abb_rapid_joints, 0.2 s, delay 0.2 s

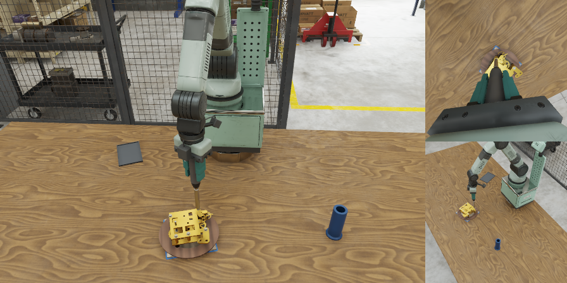R joints 2 28 -6 120 5 32 19, 403 -77 204, -1 0 -100, 50 87 0, 30. Camera 1105 63 806, -82 -10 -57, -10 99 -3
MoveAbsJ [1.8,28.5,-5.8,120.2,4.9,31.9,18.8], vmax, fine, tool0;
g_MoveTo 29.9;

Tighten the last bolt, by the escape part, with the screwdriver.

MoveAbsJ [1.9,28.9,-5.6,120.7,5.0,30.8,18.6], vmax, fine, tool0;
g_MoveTo 0.3;
